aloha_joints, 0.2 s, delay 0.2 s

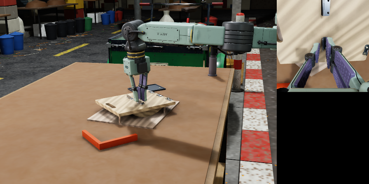R joints -63 97 91 82 79 91 24, 761 208 71, -4 -5 -100, -68 -73 6, 14. Torso joints 609. Base. Camera 386 1511 483, 27 -92 -28, -96 -27 -2
[-1.103, 1.700, 1.590, 1.431, 1.378, 1.589, 0.423, 0.12, 0.609, 0.000, 0.000, 0.000]

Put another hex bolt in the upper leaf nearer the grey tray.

[-1.099, 1.715, 1.577, 1.424, 1.365, 1.605, 0.423, 0.48, 0.609, 0.000, 0.000, 0.000]
